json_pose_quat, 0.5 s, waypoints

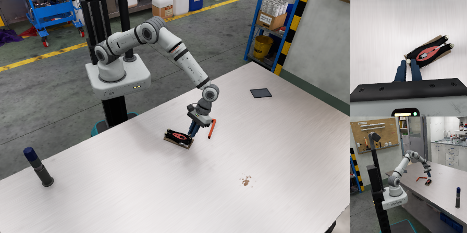R 649 234 82, 13 -43 -90, -97 -25 -2, 11. Base. Camera 1333 -184 979, -64 31 -70, 41 91 2
{"arm": {"position": [0.649, 0.234, 0.082], "rotation": [0.133, 0.768, -0.598, 0.186], "gripper": 0.011}, "base": [0.000, 0.000, 0.000]}

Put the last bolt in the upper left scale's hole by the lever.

{"arm": {"position": [0.652, 0.224, 0.060], "rotation": [0.142, 0.768, -0.596, 0.188], "gripper": 0.000}}
